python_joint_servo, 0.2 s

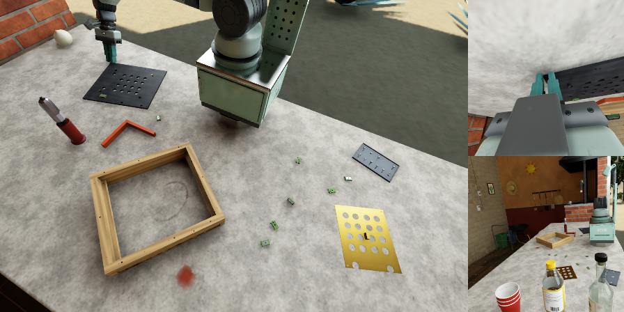R joints 96 84 -3 41 31 67 57, 17 -659 22, 43 9 -90, -20 98 0, 12. Camera 604 231 644, -51 -19 -84, -44 89 6
arm.servo_j([1.674, 1.471, -0.054, 0.716, 0.536, 1.169, 0.989])
arm.gripper.move(0.012)

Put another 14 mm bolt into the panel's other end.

arm.servo_j([1.675, 1.448, -0.056, 0.733, 0.535, 1.175, 0.989])
